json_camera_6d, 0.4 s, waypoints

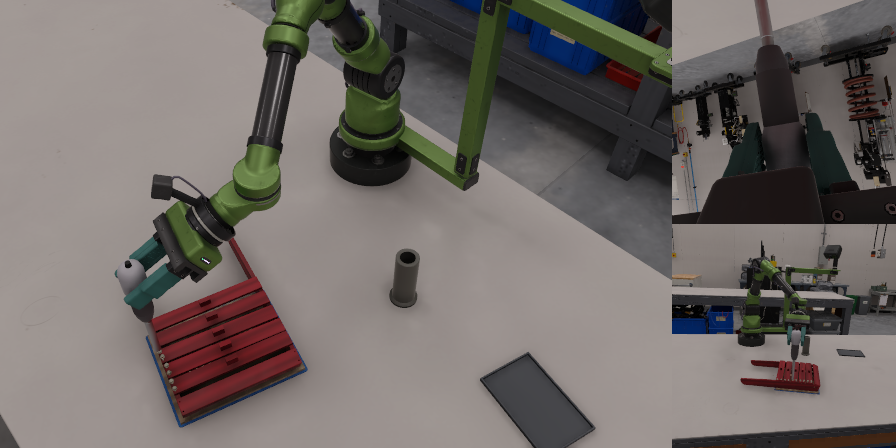R -272 83 884, -77 63 9, 46 65 -60, 38. Camera 910, 0 -68 -73
{"arm": {"position": [-0.272, 0.083, 0.884], "rotation": [0.438, 0.427, 0.791, 0.456, 0.653, -0.605], "gripper": 0.038}}

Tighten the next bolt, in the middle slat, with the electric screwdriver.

{"arm": {"position": [-0.273, 0.088, 0.890], "rotation": [0.447, 0.420, 0.789, 0.458, 0.650, -0.606], "gripper": 0.001}}
